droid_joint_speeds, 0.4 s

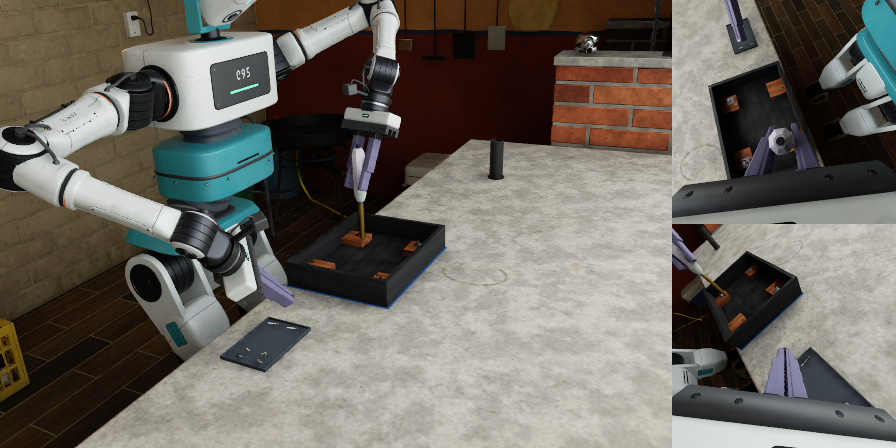R joints 71 81 -97 104 -53 47 -39, 407 -276 58, 15 66 -73, 63 -63 -45, 2. L joints 121 40 -128 118 -55 46 133, 373 78 163, -8 -42 -90, -98 21 -1, 28. Torso joints 334. Base. Camera 1050 -1151 637, -48 80 -38, 87 49 -5

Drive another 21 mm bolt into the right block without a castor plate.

[-0.45, -0.12, 0.19, -0.28, 1.06, 0.01, -1.64, 1.00, 0.00, 0.00, 0.00, 0.00, 0.00, 0.00, 0.00, 1.00, 0.000, 0.000, 0.000, 0.000]
